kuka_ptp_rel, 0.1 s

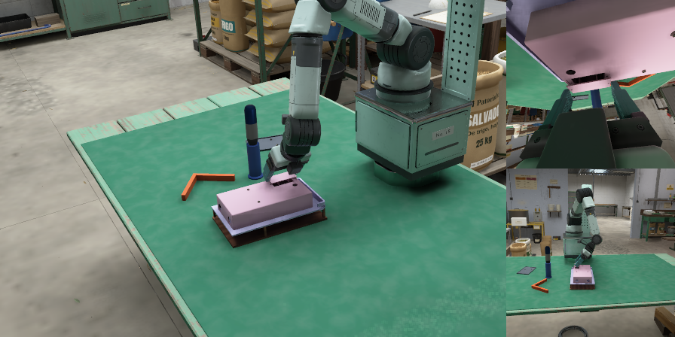R joints -8 51 12 112 -60 54 -15, 405 -39 112, -5 -62 -78, 100 -10 1, 75. Camera 1069 1182 854, -38 -80 -46, -88 46 -8

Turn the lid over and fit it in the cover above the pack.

PTP_REL {A1 0.02, A2 0.10, A3 -0.04, A4 -0.09, A5 -0.04, A6 -0.03, A7 -0.02}
GRIP(71.0)
